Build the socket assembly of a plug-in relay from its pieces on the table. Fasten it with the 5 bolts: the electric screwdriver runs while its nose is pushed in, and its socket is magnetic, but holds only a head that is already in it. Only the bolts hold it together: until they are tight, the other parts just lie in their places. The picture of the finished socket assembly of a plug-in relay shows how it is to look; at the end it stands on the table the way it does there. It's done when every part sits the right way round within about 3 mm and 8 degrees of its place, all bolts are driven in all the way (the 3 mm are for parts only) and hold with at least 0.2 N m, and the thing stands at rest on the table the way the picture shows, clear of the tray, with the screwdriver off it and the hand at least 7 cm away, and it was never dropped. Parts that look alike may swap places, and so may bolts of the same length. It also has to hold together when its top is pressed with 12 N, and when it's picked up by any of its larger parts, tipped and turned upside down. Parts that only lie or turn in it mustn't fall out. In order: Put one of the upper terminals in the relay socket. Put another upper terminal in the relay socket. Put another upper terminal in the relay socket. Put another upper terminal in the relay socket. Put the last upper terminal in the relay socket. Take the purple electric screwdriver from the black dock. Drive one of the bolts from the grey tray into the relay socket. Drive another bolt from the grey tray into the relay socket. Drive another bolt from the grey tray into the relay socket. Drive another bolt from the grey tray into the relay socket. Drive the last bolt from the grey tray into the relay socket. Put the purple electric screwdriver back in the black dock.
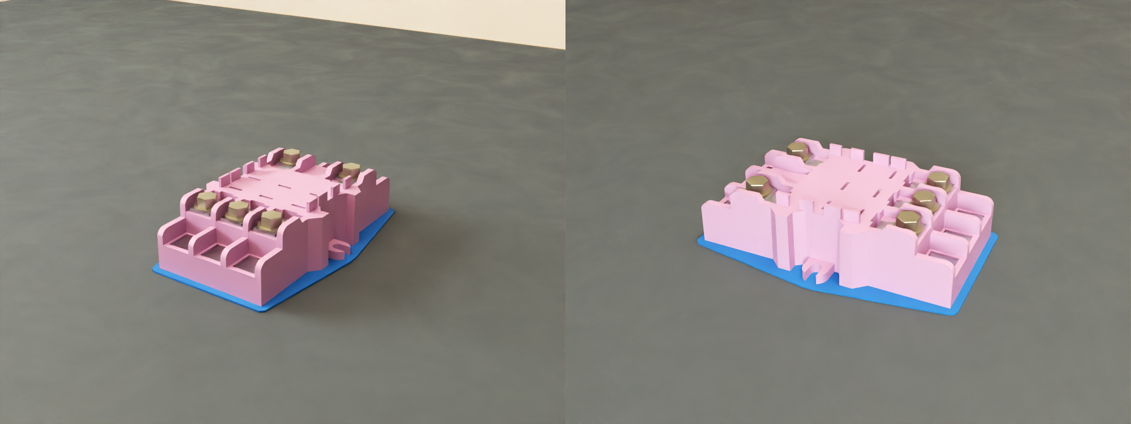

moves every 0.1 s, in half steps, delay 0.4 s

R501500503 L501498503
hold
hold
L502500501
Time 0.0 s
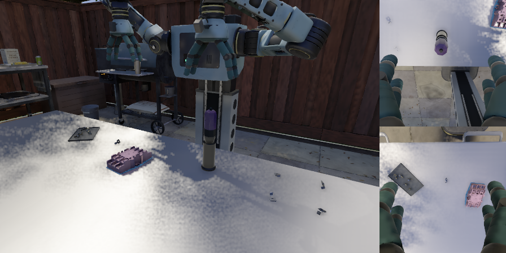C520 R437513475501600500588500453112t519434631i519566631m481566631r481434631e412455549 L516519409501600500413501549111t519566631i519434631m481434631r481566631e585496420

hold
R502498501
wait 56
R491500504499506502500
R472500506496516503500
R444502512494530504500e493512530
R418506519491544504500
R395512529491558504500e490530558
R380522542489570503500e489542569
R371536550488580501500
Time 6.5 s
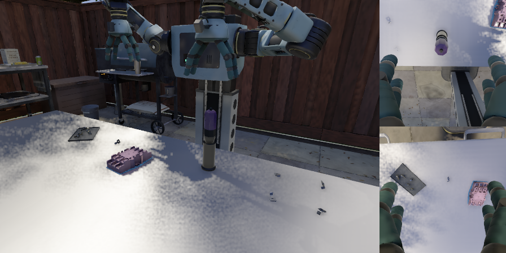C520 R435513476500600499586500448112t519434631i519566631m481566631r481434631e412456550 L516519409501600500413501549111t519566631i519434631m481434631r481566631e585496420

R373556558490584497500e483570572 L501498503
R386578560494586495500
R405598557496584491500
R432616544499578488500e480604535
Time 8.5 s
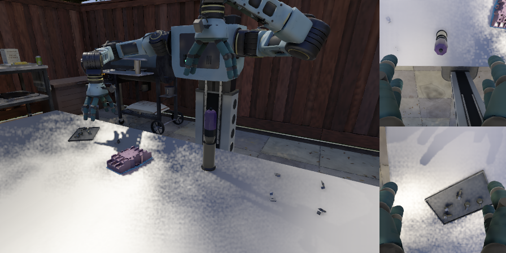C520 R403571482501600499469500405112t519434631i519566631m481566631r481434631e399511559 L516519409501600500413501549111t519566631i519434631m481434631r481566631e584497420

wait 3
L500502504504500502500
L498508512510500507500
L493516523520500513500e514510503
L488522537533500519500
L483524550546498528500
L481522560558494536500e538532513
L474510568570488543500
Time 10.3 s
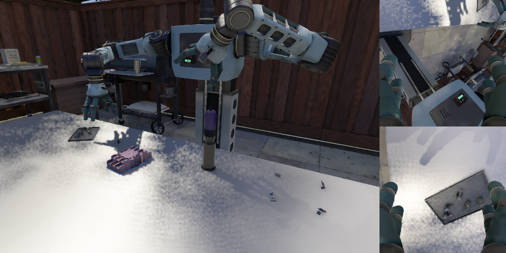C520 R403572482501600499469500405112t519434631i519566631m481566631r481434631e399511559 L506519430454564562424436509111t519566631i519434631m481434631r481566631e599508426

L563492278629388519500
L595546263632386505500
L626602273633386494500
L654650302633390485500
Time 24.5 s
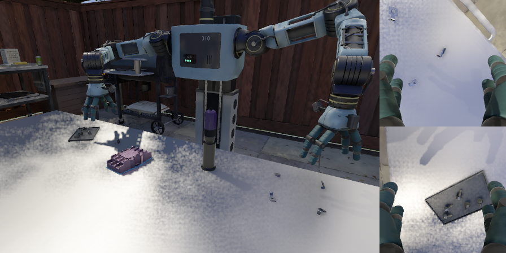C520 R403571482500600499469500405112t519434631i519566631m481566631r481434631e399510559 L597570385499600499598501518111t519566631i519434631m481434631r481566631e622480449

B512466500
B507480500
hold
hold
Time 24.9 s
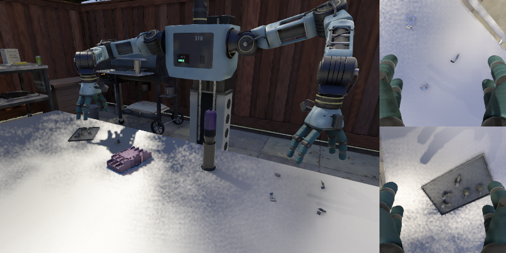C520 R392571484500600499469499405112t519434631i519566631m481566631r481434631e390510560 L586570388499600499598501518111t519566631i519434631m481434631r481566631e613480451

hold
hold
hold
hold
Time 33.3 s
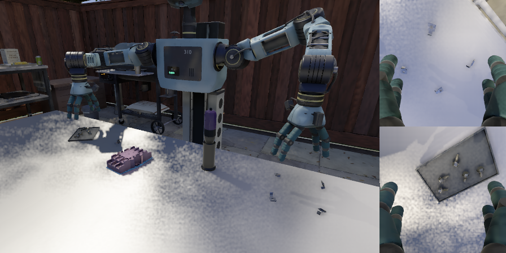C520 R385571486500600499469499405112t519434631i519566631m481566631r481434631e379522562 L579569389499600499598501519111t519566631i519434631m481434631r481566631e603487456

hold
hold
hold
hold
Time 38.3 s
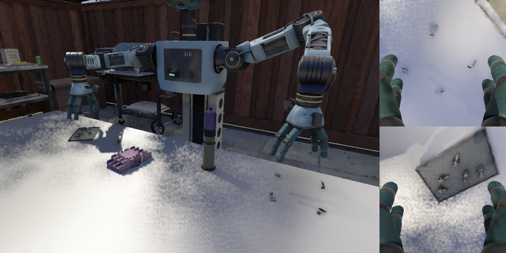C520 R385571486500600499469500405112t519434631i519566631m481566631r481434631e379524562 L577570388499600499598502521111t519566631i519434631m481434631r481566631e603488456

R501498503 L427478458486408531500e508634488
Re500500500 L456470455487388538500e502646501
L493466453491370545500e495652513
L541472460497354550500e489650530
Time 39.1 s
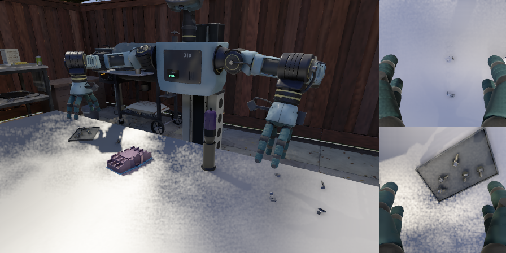C520 R385571486500600499469500405112t519434631i519566631m481566631r481434631e379524562 L555566375479595477538530587111t519566631i519434631m481434631r481566631e606524451

L627546541520378535500e473576553
L601542543518404527500
L569532536514436516500
L536516521508466506500
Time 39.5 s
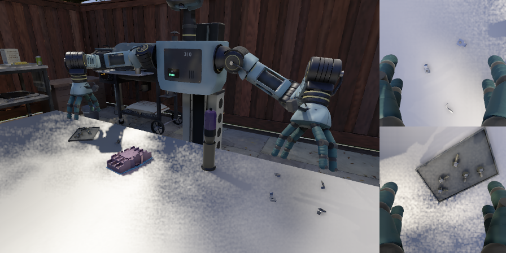C520 R385571486501600499469500405112t519434631i519566631m481566631r481434631e379523562 L574567374478590462444520581111t519566631i519434631m481434631r481566631e602548460

L513506509
L503500504
hold
hold
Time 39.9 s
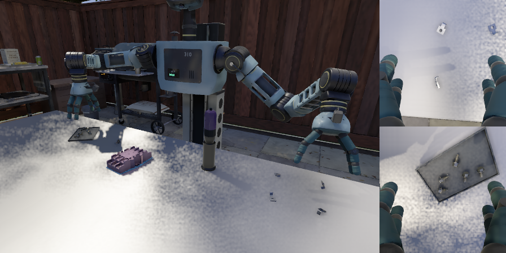C520 R385571486500600499469500405112t519434631i519566631m481566631r481434631e379523562 L590573379484591461410502543111t519566631i519434631m481434631r481566631e598559468

L499498502500500500500
hold
hold
hold
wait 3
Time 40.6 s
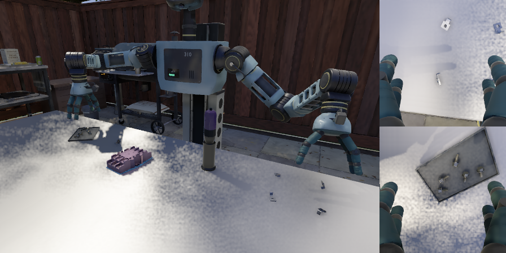C520 R385571486500600499469500405112t519434631i519566631m481566631r481434631e379523562 L592574380486591462407501538111t519566631i519434631m481434631r481566631e597560469

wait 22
L501500503t500494500i500506500m500506500r500494500
L501508503t500488500i500512500m500512500r500488500
L501518503t500488500i500512500m500512500r500488500
L503528504t500489500i500511500m500511500r500489500
L504536505t500489500i500511500m500511500r500489500
L506544505500498500500t500489495i500511497m500511497r500489497
L506550505t500489488i500511491m500511491r500489491
L505548503t500484482i500514485m500514485r500486485
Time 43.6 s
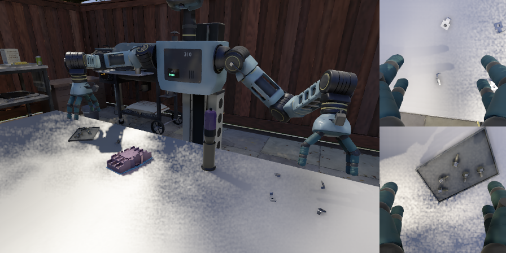C520 R385571486500600499469500405112t519434631i519566631m481566631r481434631e379523562 L592575381486591462407501538095t519555631i519444631m481444631r481556631e597560470

L504544502t500486485i500515483m500515483r500485483
L500536500t500490490i500512487m500512487r500488487
L496530503t500491495i500509491m500509491r500491491
L492524503t500498498i500509495m500509495r500492495
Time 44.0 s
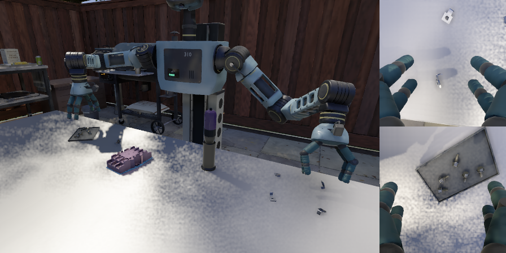C520 R385571486500600499469500405112t519434631i519566631m481566631r481434631e379523562 L593583381486591462407501537067t519541626i519457629m481457629r481543629e596563472

L491518504t500498499i500502498m500502498r500498498
L489510503t500498499i500502498m500502498r500498498
L489506503t500498499i500502499m500502499r500498499
L489502503t500497498i500506497m500506497r500494497
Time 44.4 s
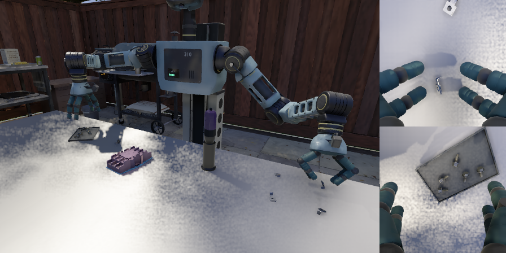C520 R385571486500600499469500405112t519434631i519566631m481566631r481434631e379523562 L593590381486591462407501537036t519525611i519473612m481473612r481527612e595564474

L488500505t500495497i500509496m500509496r500491496
L488498505t500494497i500510495m500510495r500491495
L489498503t500501502i500498502m500498502r500502502
L496498500t500503502
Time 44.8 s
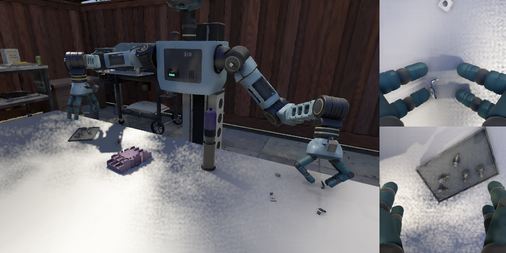C520 R385571486500600499469500405112t519434631i519566631m481566631r481434631e379523562 L591593381486591462407501537029t519522609i519477609m481477609r481523609e594566475

L504496497
L511496497
L513496496
L515496497
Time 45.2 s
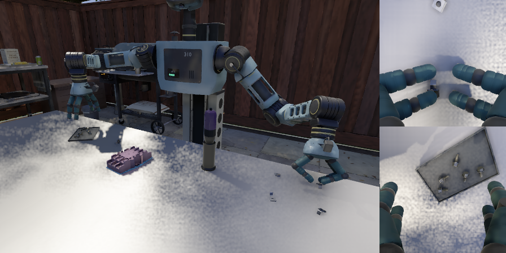C520 R385571486500600499469500405112t519434631i519566631m481566631r481434631e379523562 L589593382486591462407501537016t519518607i519485606m481485606r481516606e593566475

L514494498
hold
hold
hold
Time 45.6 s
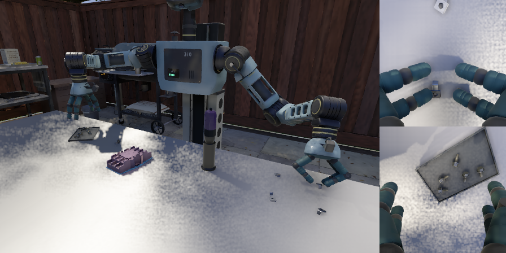C520 R385571486500600499469500405112t519434631i519566631m481566631r481434631e379523562 L590592381486591462407501537025t519521609i519480609m481480609r481521609e593566474

L502498501
hold
hold
hold
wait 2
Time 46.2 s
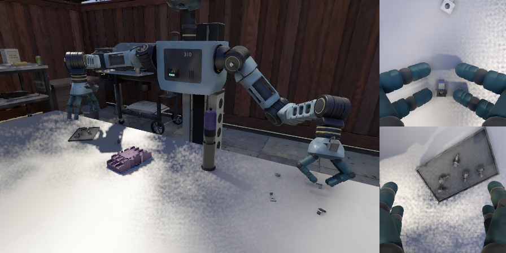C520 R385571486500600499469500405112t519434631i519566631m481566631r481434631e379523562 L592592381486591462407501537025t519521609i519479609m481479609r481521609e594565474

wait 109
L501500503
L501504503498502499500
L502510501497504501500
L502512501
L500512500
hold
L499504502t500495500i500505500m500505500r500495500
hold
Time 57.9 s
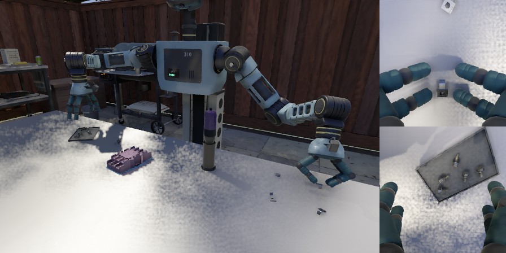C520 R385571486500600499469500405112t519434631i519566631m481566631r481434631e379523562 L593592381486591461407502538025t519521609i519479609m481479609r481521609e594565474

Lt500495500i500505500m500505500r500495500
L502500501t500495500i500505500m500505500r500495500
Lt500495500i500505500m500505500r500495500
Lt500495500i500505500m500505500r500495500
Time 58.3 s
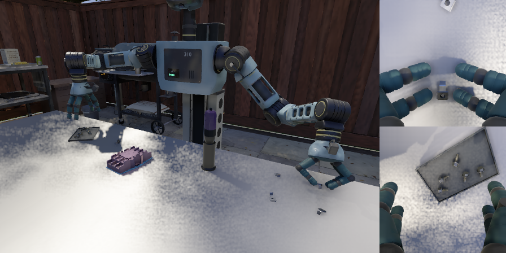C520 R385571486500600499469500405112t519434631i519566631m481566631r481434631e379523562 L592594380485591461408501538023t519520609i519480609m481480609r481520609e593566475

L499500502500500500500t500495500i500505500m500505500r500495500
Lt500495500i500505500m500499500r500501500
Lt500495500i500505500
Lt500497500i500503500m500501500r500499500
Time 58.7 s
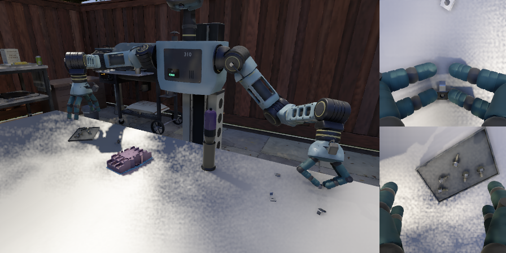C520 R385571486500600499469500405112t519434631i519566631m481566631r481434631e379523562 L593594380485591461408501538010t519513609i519487609m481487609r481514609e593566475

Lt500500499i500501498m500504499r500496499
L502500501i500501498m500504499
hold
Lr500498499
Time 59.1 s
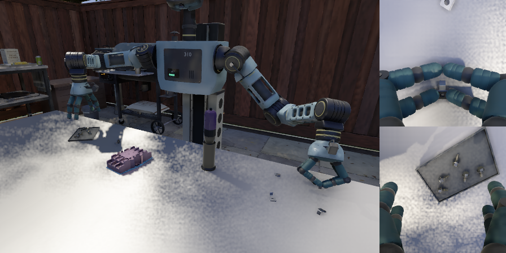C520 R385571486500600499469500405112t519434631i519566631m481566631r481434631e379523562 L592594381485591461408501538000t519507609i519492609m481487609r481512609e593566475

L500502500
hold
hold
hold
Le462524487
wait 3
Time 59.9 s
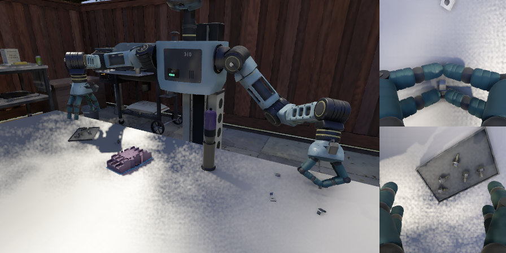C520 R385571486500600499469500405112t519434631i519566631m481566631r481434631e379523562 L593594381485591461408501538000t519507608i519493608m481490608r481510608e593566475

hold
hold
hold
hold
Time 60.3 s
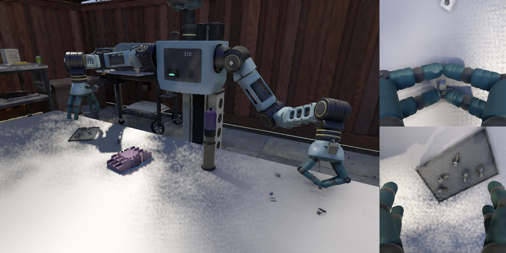C520 R385571486500600499469500405112t519434631i519566631m481566631r481434631e379523562 L592594381485591461408501538000t519507608i519493608m481490608r481510608e589568473

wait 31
L500500500
L500498500
L500496500
L500492500
L501484503
L501470503
L499446502
L499422502
L499400502
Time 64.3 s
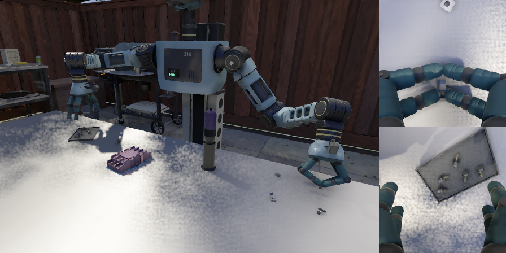C520 R385571486500600499469500405112t519434631i519566631m481566631r481434631e379523562 L592593380485591461408501538000t519507608i519493608m481490608r481510608e589568473

L501388503e530460464
L501384503e547444470
L494386504e550436472
L479390505503502499500
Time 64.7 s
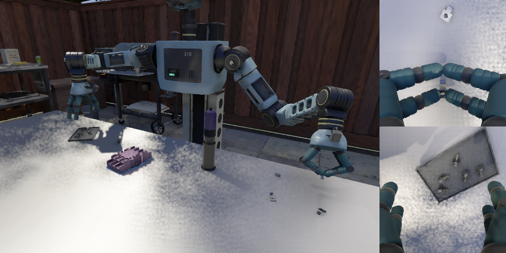C520 R385571486500600499469500405112t519434631i519566631m481566631r481434631e379523562 L592584380485591461408501538000t519507608i519493608m481490609r481510609e590567471

L456398507
L423418505505504498500
L394444504508506497500
L373468502508506497500
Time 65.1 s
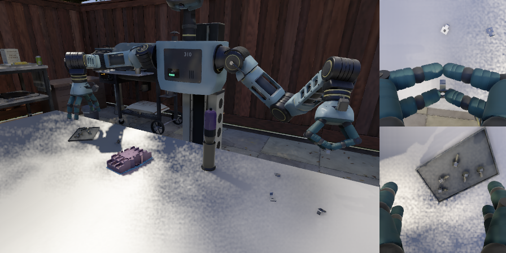C520 R385571486500600499469500405112t519434631i519566631m481566631r481434631e379523562 L592564381486591461408502538000t519507608i519493608m481490609r481510608e597559466

L363484499508506497500t500499500i500501499m500502499r500498499
L359494499508508497500e493454453
L359500504510508498500
L362504510510508498500
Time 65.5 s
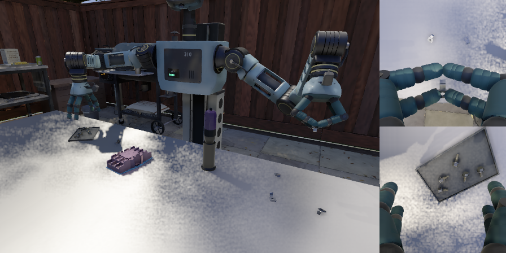C520 R385571486500600499469500405112t519434631i519566631m481566631r481434631e379523562 L578551381487593465409502540000t519507608i519493608m481490609r481510608e599550458

L362504514509506500500i500502499
L362502519509508500500r500497499
L362500523509508500500m500502499
L361498530507508499500
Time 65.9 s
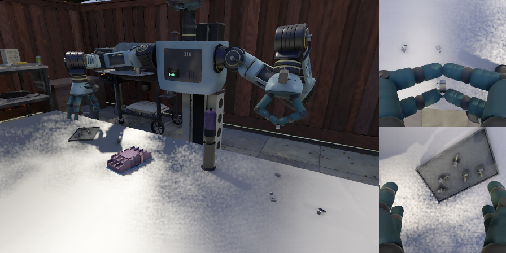C520 R385571486500600499469500405112t519434631i519566631m481566631r481434631e379523562 L554550381489595471410503544000t519507608i519493608m481490609r481510609e598542450

L360500536508508497500e405506444
L364500542508508497500e411490450
L368500547508508497500e419476456
L373500554508508497500e421474461
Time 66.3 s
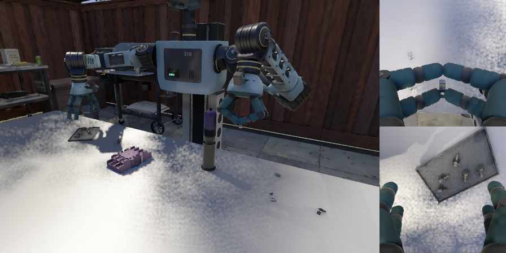C520 R385571486500600499469500405112t519434631i519566631m481566631r481434631e379523562 L531550384490597477412502547000t519507608i519493608m481490609r481510609e589539439

L377500560508508497500e418474467
L378500567508508497500e411474472
L377500569508508497500e404474477
L377502569509506496500
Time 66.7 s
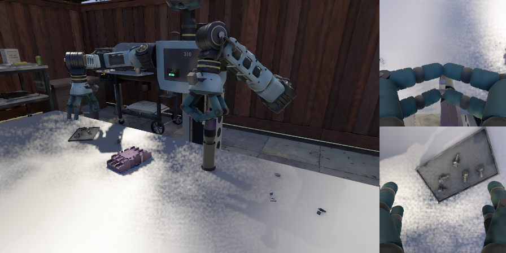C520 R385571486500600499469500405112t519434631i519566631m481566631r481434631e379523562 L507551391492598482414502551000t519507609i519493608m481490609r481509609e573539430

L382506567509506496500e396484492
L395510563508506497500e409482498
L412516554507506499500e433476499
L431524543e452476502
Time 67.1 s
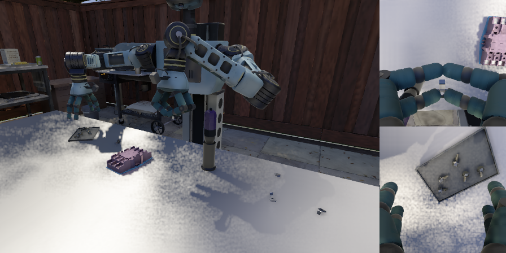C520 R385571486500600499469500405112t519434631i519566631m481566631r481434631e379523562 L486551402494599487416502554000t519507609i519493608m481490609r481509609e558534424

Re499506497 L444534534504504500500e466480500
L459540524e478484500
L471544517e487488500
L481540511502502501500e496490500
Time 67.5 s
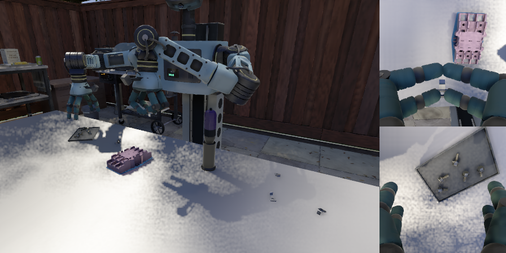C520 R384571486501600499469500405112t519434631i519566631m481566631r481434631e379523562 L470553411497600491418503557000t519507609i519493608m481490609r481509609e541530423

L487538507
L493536505
L495534504
L501534503
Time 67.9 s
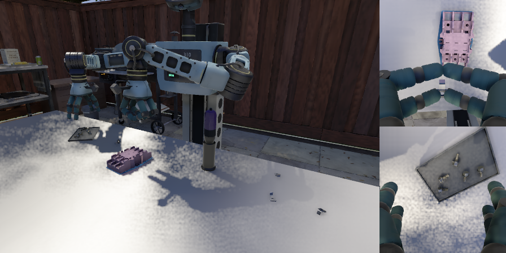C520 R384571486501600499469500405112t519434631i519566631m481566631r481434631e379524562 L461560416498600493419502558000t519507609i519493608m481490609r481509609e536527423

L503534504
L504534502
L502532501
L502532501
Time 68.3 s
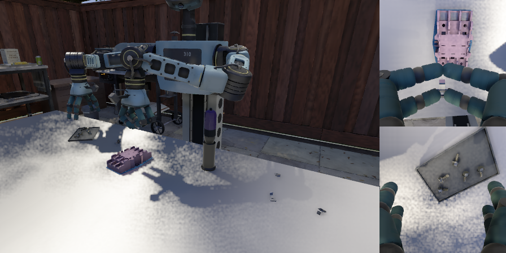C520 R384571486501600499469500405112t519434631i519566631m481566631r481434631e379523562 L459566417498600494419502559000t519507609i519493608m481490609r481509609e536528424

L503532504
L505534503
L504534502
L504536502
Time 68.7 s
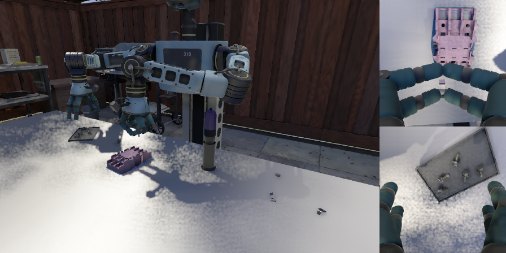C520 R384571486501600499469499405112t519434631i519566631m481566631r481434631e379523562 L459572417498600494419502559000t519507609i519493608m481490609r481509609e537531424

L502534501
L502530501
L502524501
hold
